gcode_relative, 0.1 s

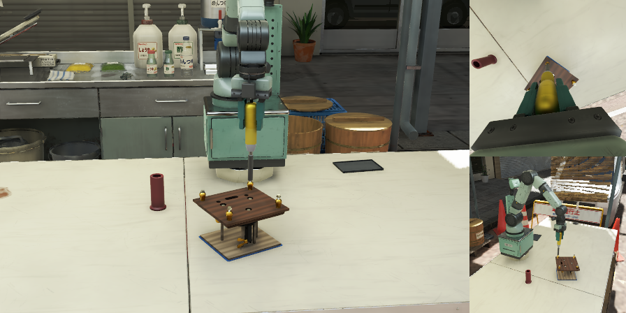R 404 -29 287, 1 0 -100, 33 94 0, 34. Camera 1838 -210 707, -94 9 -33, 9 100 1

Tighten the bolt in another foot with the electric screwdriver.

G91 G1 X0.0 Y0.0 Z-0.6 A0.0 B0.0 C0.0 S0.1
